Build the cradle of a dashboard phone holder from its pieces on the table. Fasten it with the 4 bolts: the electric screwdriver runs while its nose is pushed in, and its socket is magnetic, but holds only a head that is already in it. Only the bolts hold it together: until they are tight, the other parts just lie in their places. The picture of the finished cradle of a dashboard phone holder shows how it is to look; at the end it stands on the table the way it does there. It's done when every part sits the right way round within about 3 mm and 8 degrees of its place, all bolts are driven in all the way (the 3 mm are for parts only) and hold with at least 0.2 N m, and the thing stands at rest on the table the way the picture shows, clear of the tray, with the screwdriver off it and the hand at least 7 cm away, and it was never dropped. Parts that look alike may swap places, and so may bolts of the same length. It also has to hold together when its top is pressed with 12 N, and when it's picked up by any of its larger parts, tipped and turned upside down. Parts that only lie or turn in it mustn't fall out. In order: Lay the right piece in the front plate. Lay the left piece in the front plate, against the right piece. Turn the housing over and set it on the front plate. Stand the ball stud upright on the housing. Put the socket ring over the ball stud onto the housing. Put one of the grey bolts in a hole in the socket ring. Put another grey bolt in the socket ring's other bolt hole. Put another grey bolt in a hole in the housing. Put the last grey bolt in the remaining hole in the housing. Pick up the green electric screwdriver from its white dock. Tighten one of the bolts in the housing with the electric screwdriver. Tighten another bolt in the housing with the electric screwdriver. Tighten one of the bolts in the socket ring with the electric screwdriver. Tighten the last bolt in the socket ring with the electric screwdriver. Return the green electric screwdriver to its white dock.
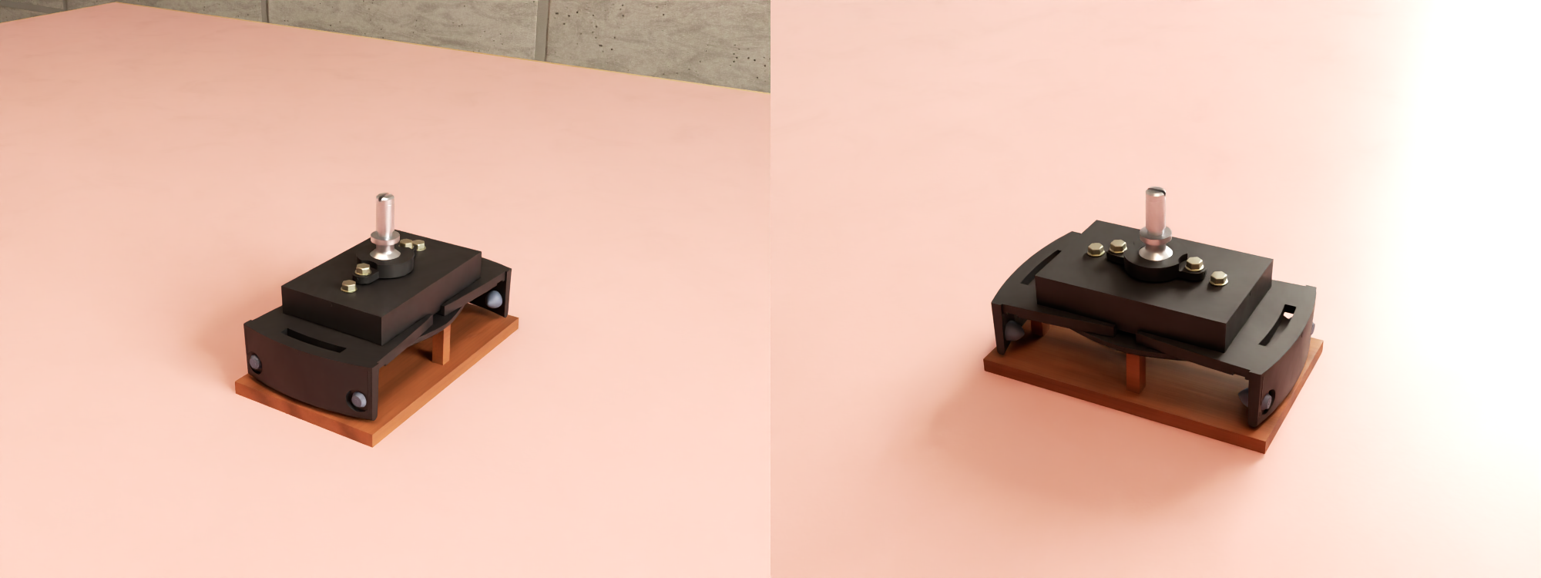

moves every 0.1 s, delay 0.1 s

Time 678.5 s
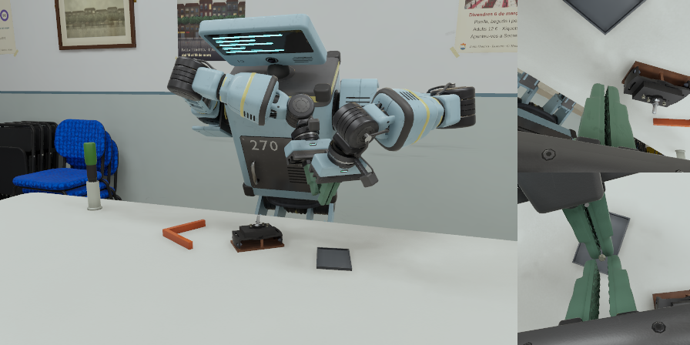C512 R538561488518586452407499463010e457494534 L540564485481586547407500464002e617510497

R501503499
R501503498
hold
R500502499
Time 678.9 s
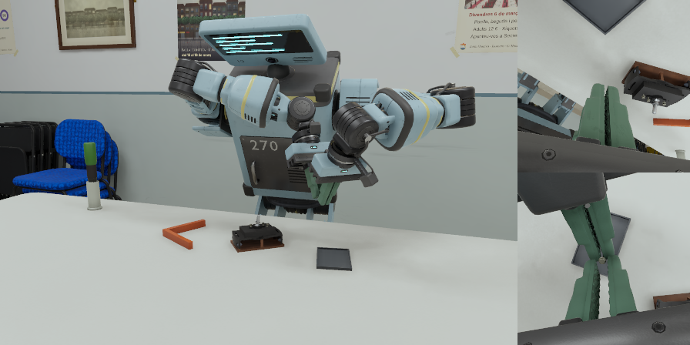C512 R539563488518586452407499463010e457494534 L540564485481586547407500464002e617510497

R500502499
R500500500
hold
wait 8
R500500500500500500497
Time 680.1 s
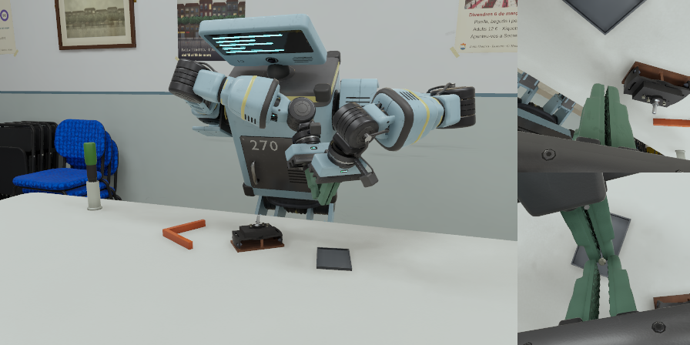C512 R539563488518586452407499463010e457495534 L540564485481586547407500464002e617510497

R500500500500500500505
R500500500500500499505
hold
hold
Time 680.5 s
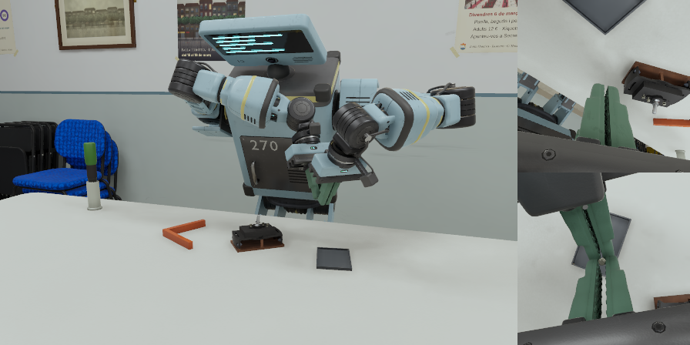C512 R539563488519586452407500463006e457495534 L540564485481586547407500464002e617510497

hold
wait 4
L500500500500500500514
L500500500500500500510
hold
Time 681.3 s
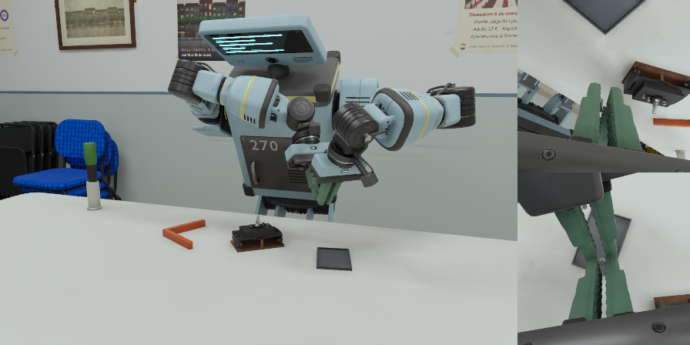C512 R539563488519586452407500463006e457495534 L540564485481586547407500464012e617510497

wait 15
R500499500 L501497498
R499498501 L502494496
R497496503500499501500 L503488495
R495494505501498502500 L503483494
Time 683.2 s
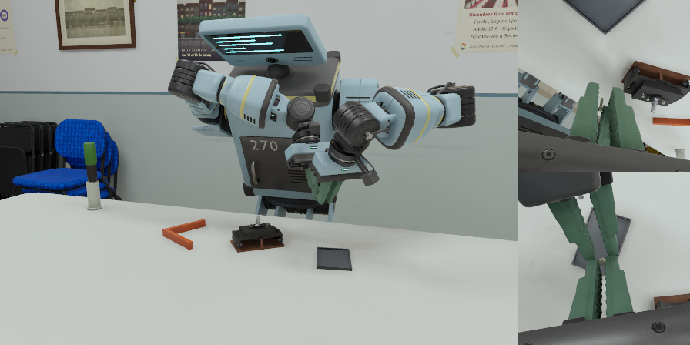C512 R538562488519586452407500463006e456494534 L541563484481586547407500464012e617509497

R488496507502493504500 L503482497
R478500509504486506500 L502485503
R467506510506478508500 L501491507
R460513511507471510500 L500495508
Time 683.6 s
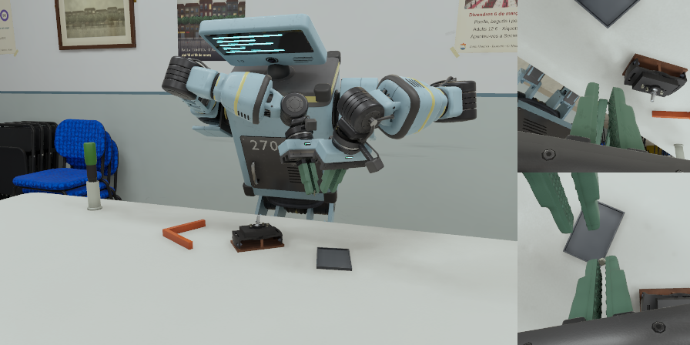C512 R531561491520589459415495448006e447493535 L542555483481586547407499464012e618506498

R454515511507467511500 L500498506
R451513510507466510500
R453512509507466508500
R456512508507467506500e469513511
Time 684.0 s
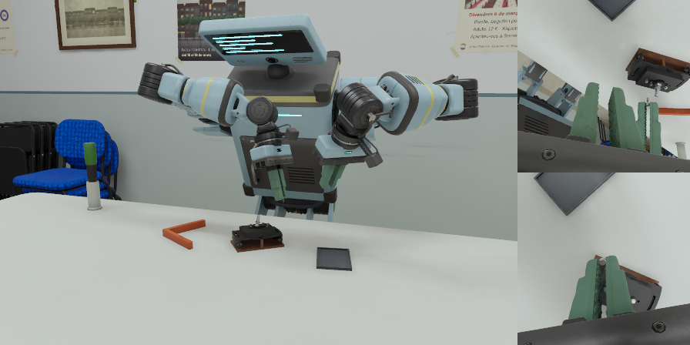C512 R511567496521595479451492413006e429499540 L542555485481586547407500464012e619506498

R462513507506471504500
R468516506505476503500
R479518505504484502500
R489518502502491501500
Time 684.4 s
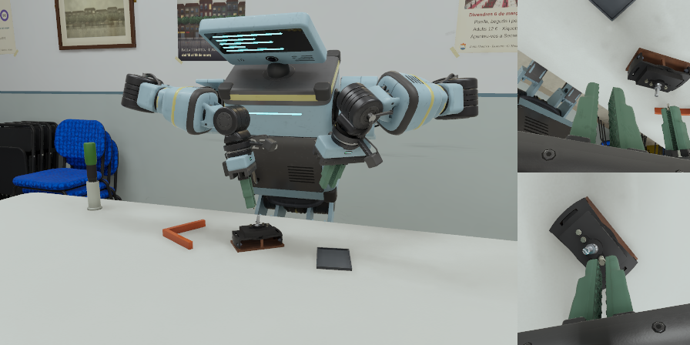C512 R495573499521598496489498401006e420505543 L542555485481586547407500464012e619505498

R495517501
R499515500
R501511500
R501507500
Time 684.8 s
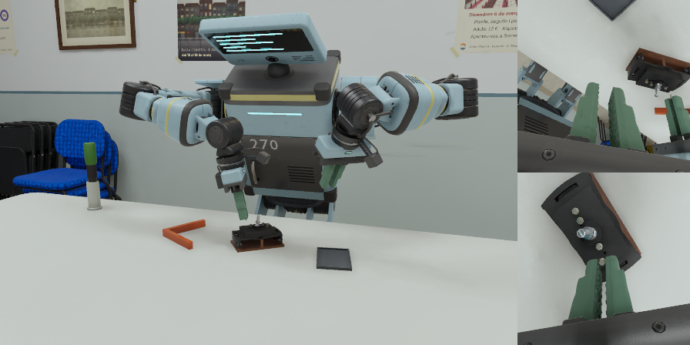C512 R493580500521598498494500400006e420509543 L542555485481586547407500464012e619505498

hold
R500501500
hold
R500500500500499500500
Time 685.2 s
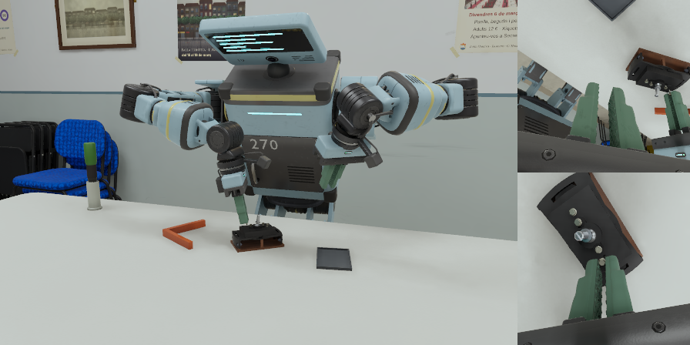C512 R493582500521598498494499400006e420509543 L542555485481586547407500464012e619505498

hold
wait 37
R500501500
R500503500
R500504499
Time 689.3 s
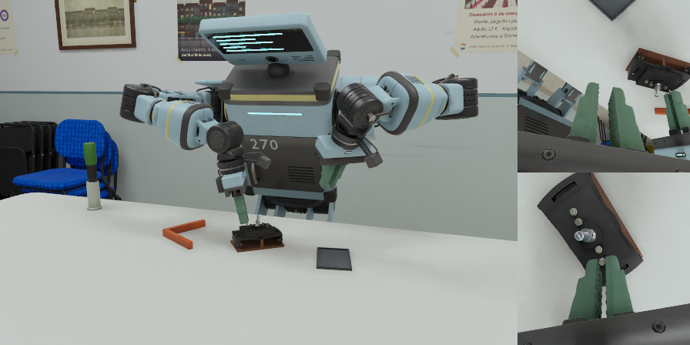C512 R493582500521598498495499400006e420510543 L542555485481586547407500464012e619505498

R500504499
R500503499
hold
hold
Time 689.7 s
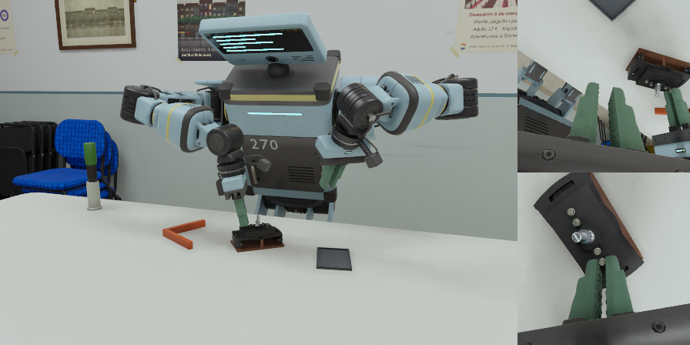C512 R493583499521598498495499400006e420511543 L542555485481586547407500464012e619505498

R500500500
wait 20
R500501500499500500500
R500502499
R499503500499500500500
hold
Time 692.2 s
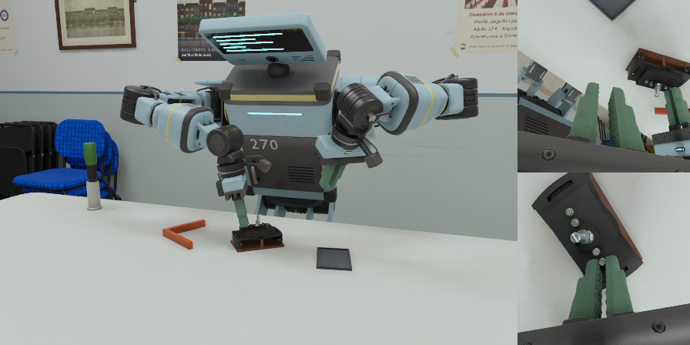C512 R493584499521598497495498400006e420511543 L542555485481586547407500464012e619505498

R500502500
R500502500
R500502500
R500503500
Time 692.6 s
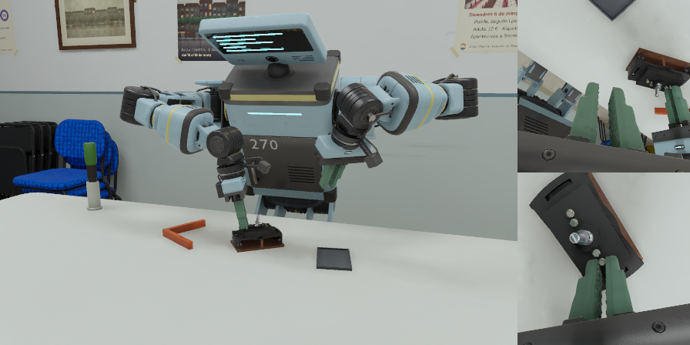C512 R493585499521598497495498400006e420511543 L542555485481586547407500464012e619505498

R500503500
R500500500
hold
hold
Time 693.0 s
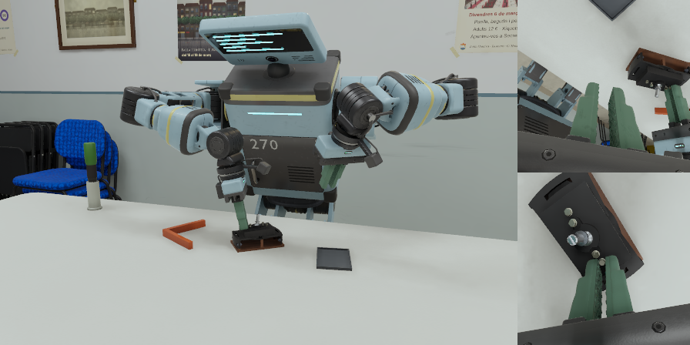C512 R493585499521598497495498400006e420511543 L542555485481586547407500464012e619505498

hold
hold
hold
hold
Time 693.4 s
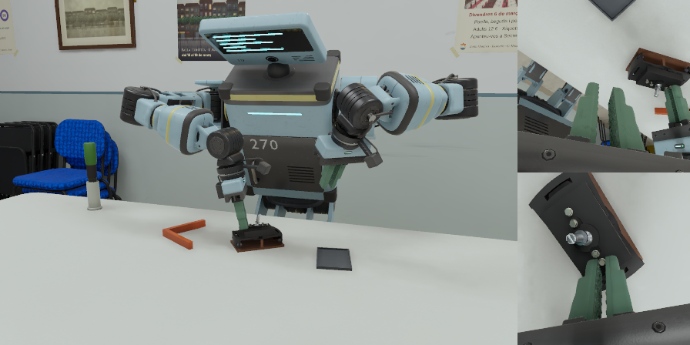C512 R493585499521598497495498400006e420511543 L542555485481586547407500464012e619505498

R500500500500500500515
R500500500500500500506
hold
R500500500500500500496
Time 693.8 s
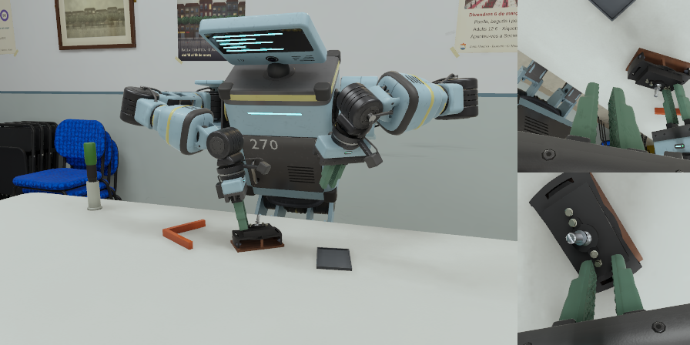C512 R493585499521598497495498400013e420511543 L542555485481586547407500464012e619505498

hold
R500500500500500500497
hold
hold
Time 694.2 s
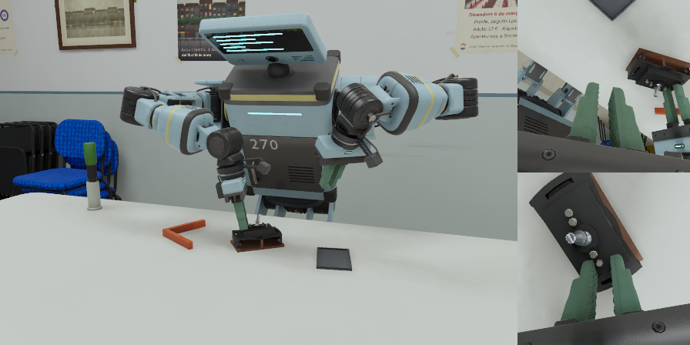C512 R493585499521598497495498400012e420511543 L542555485481586547407500464012e619505498

hold
hold
hold
hold
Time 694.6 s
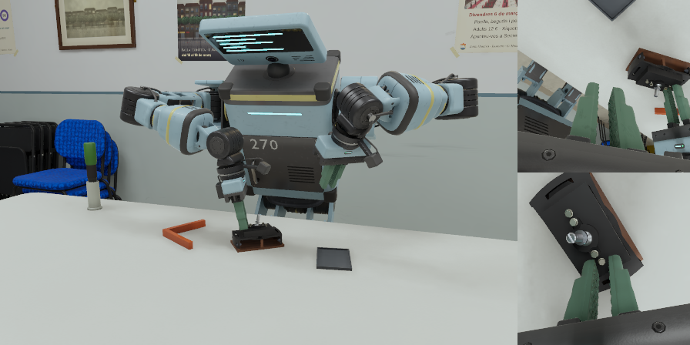C512 R493585499521598497495498400012e420511543 L542555485481586547407500464012e619505498

hold
hold
hold
hold
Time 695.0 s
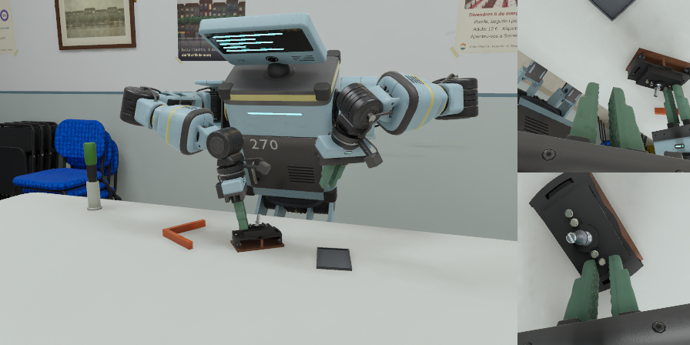C512 R493585499521598497495498400012e420511543 L542555485481586547407500464012e619505498

hold
hold
hold
hold
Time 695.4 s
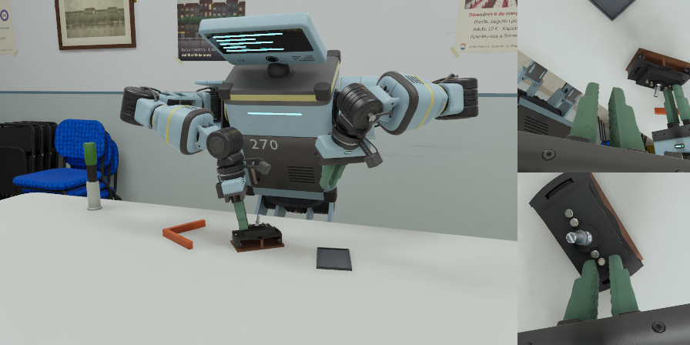C512 R493585499521598497495498400012e420511543 L542555485481586547407500464012e619505498

hold
hold
hold
hold
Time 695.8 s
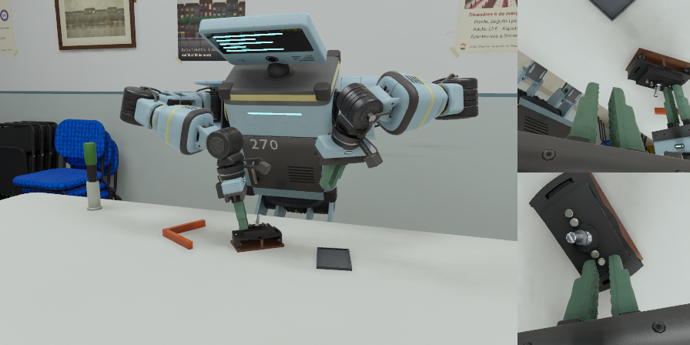C512 R493585499521598497495498400012e420511543 L542555485481586547407500464012e619505498

hold
hold
hold
hold
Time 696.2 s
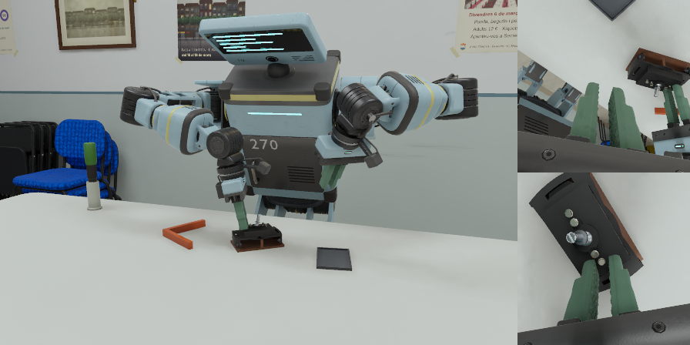C512 R493585499521598497495498400012e420511543 L542555485481586547407500464012e619505498

hold
hold
hold
hold
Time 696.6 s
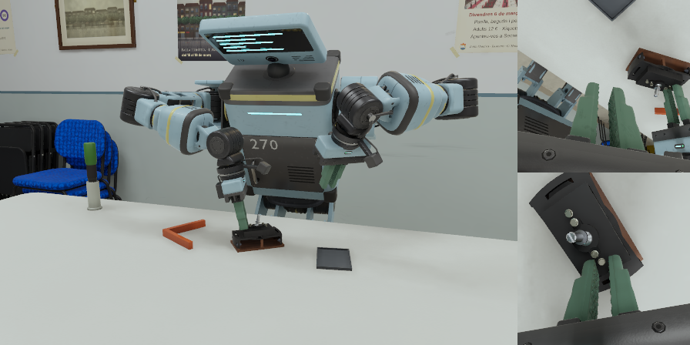C512 R493585499521598497495498400012e420511543 L542555485481586547407500464012e619505498

hold
hold
hold
hold
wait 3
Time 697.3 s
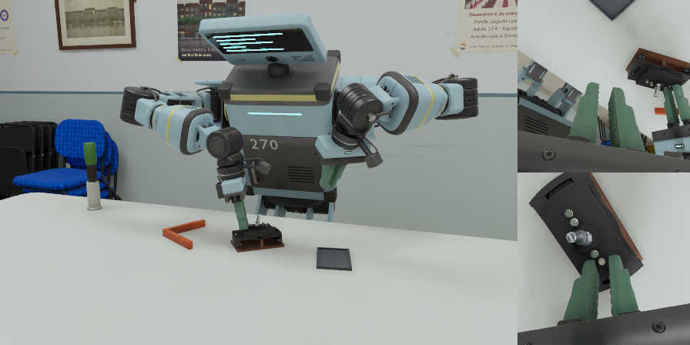C512 R493585499521598497495498400012e420511543 L542555485481586547407500464012e619505498

hold
hold
hold
hold
hold
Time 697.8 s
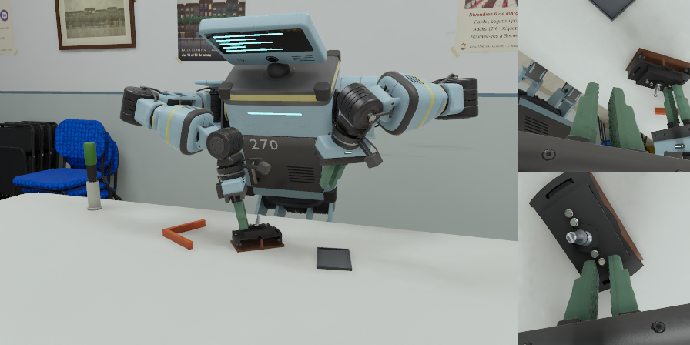C512 R493585499521598497495498400012e420511543 L542555485481586547407500464012e619505498

hold
hold
hold
hold
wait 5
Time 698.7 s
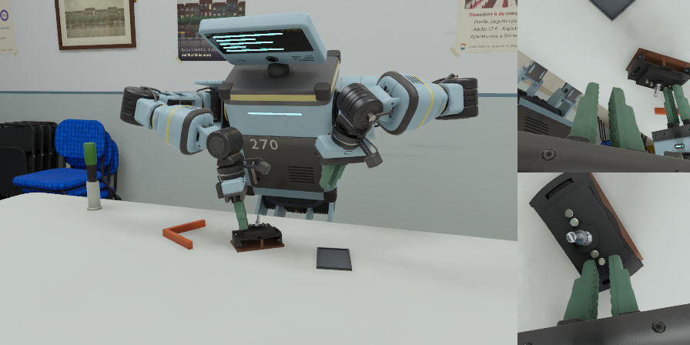C512 R493585499521598497495498400012e420511543 L542555485481586547407500464012e619505498

hold
hold
hold
hold
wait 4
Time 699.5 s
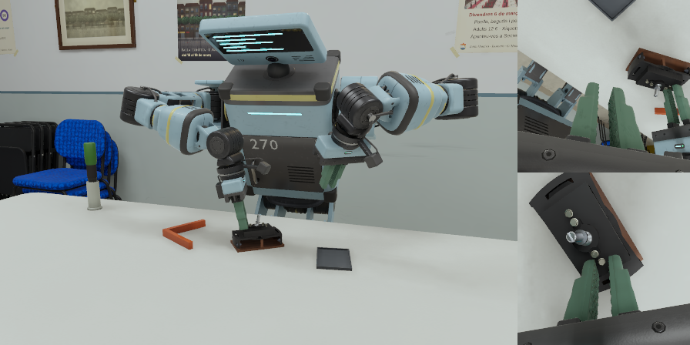C512 R493585499521598497495498400012e420511543 L542555485481586547407500464012e619505498

hold
hold
hold
hold
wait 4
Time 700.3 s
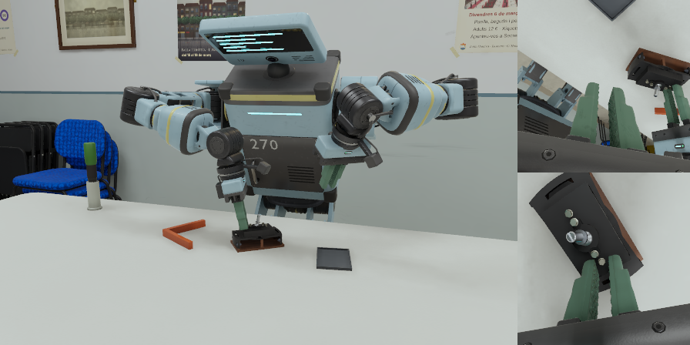C512 R493585499521598497495498400012e420511543 L542555485481586547407500464012e619505498

hold
hold
hold
hold
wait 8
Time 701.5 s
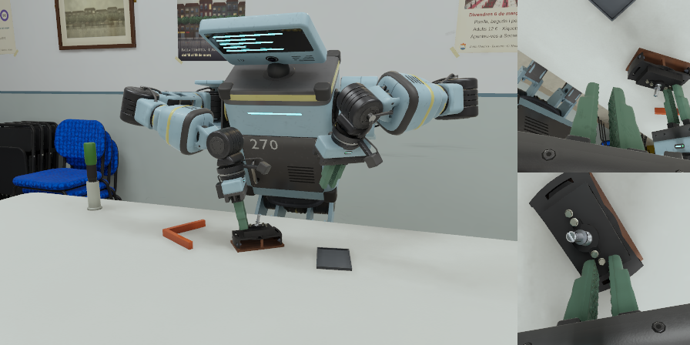C512 R493585499521598497495498400012e420511543 L542555485481586547407500464012e619505498

hold
hold
hold
hold
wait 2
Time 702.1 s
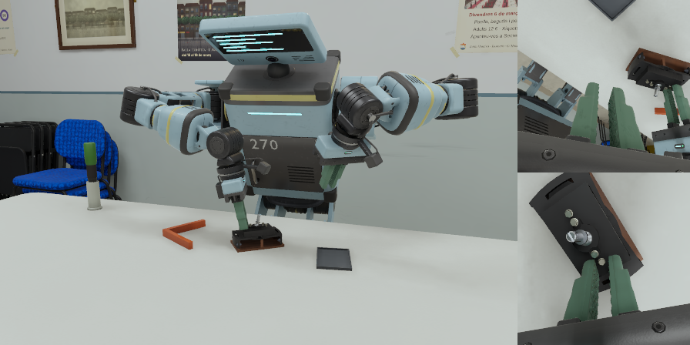C512 R493585499521598497495498400012e420511543 L542555485481586547407500464012e619505498

hold
hold
hold
hold
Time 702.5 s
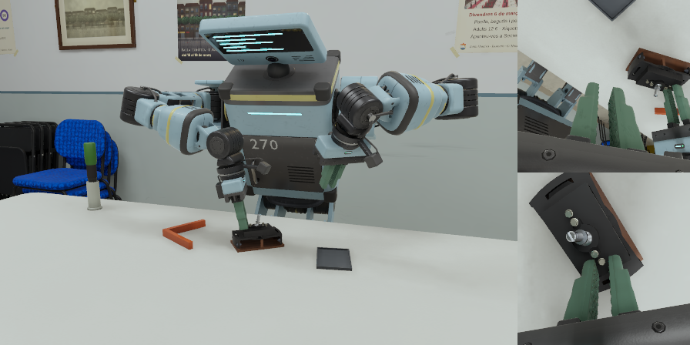C512 R493585499521598497495498400012e420511543 L542555485481586547407500464012e619505498

hold
hold
hold
hold
hold
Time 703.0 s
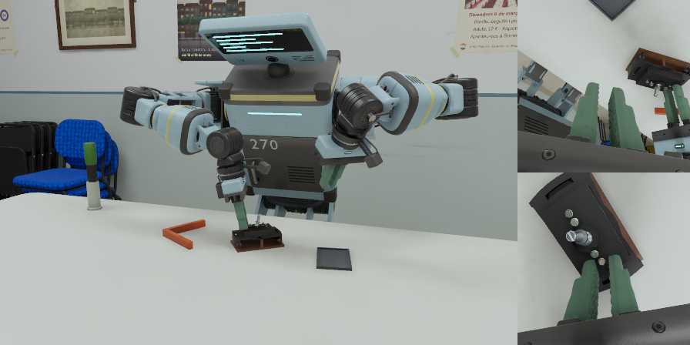C512 R493585499521598497495498400012e420511543 L542555485481586547407500464012e619505498

hold
hold
hold
hold
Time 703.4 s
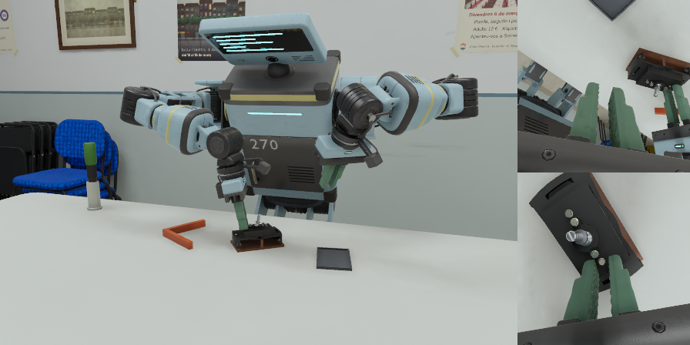C512 R493585499521598497495498400012e420511543 L542555485481586547407500464012e619505498

hold
hold
hold
hold
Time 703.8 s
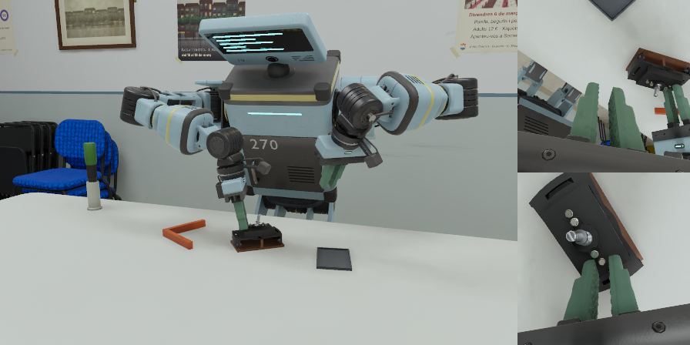C512 R493585499521598497495498400012e420511543 L542555485481586547407500464012e619505498

hold
hold
hold
hold
hold
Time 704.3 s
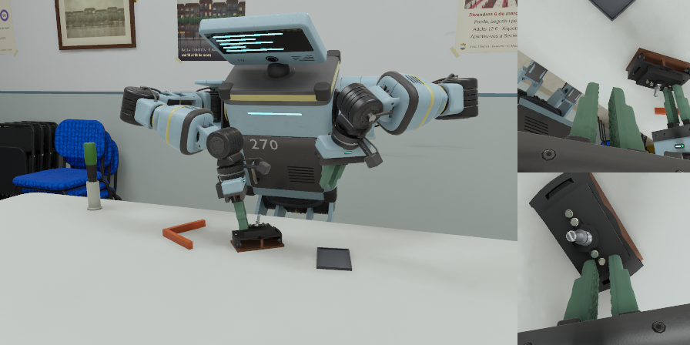C512 R493585499521598497495498400012e420511543 L542555485481586547407500464012e619505498

hold
hold
hold
hold
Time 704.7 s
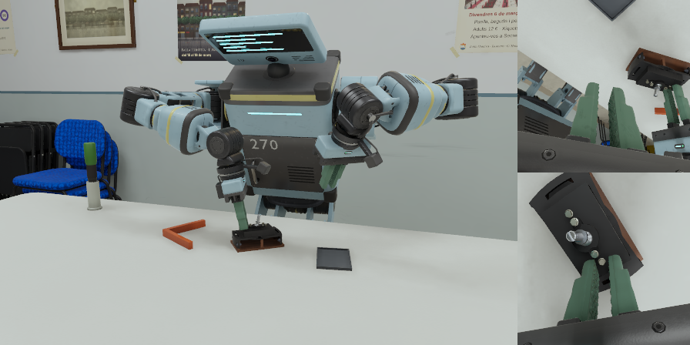C512 R493585499521598497495498400012e420511543 L542555485481586547407500464012e619505498

hold
hold
hold
hold
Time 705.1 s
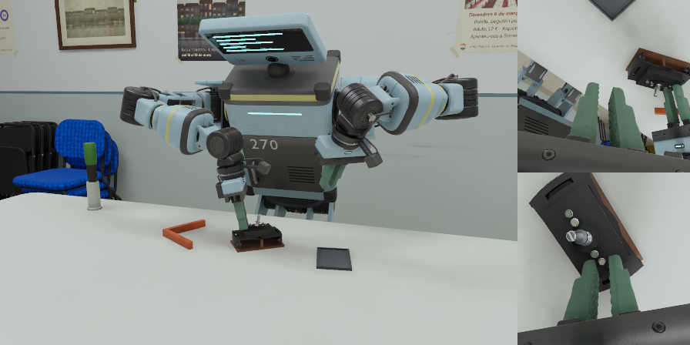C512 R493585499521598497495498400012e420511543 L542555485481586547407500464012e619505498

hold
hold
hold
R500498500
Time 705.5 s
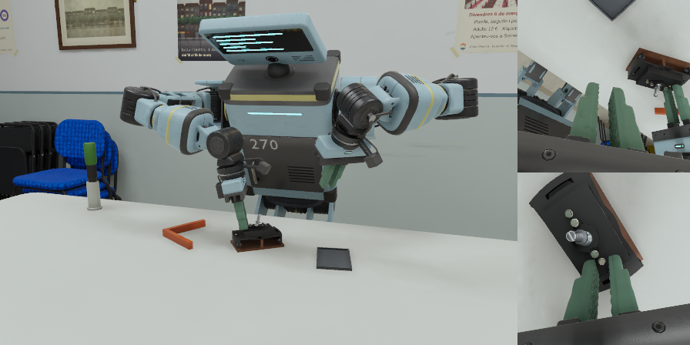C512 R493585499521598497495498400012e420511543 L542555485481586547407500464012e619505498

R500494500
R500488500500501500500
R501482501500502500500
R503478502502507501500
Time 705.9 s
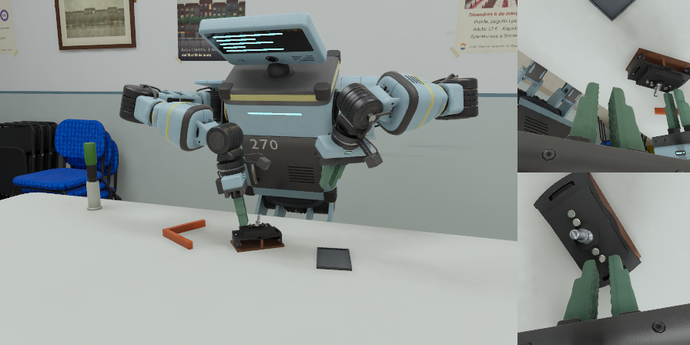C512 R493580499521598496493498400012e420509543 L542555485481586547407500464012e619505498

R504477501503514503526
R507479501504523505500
R510480503505532507500
R511484503505535507500e523476493
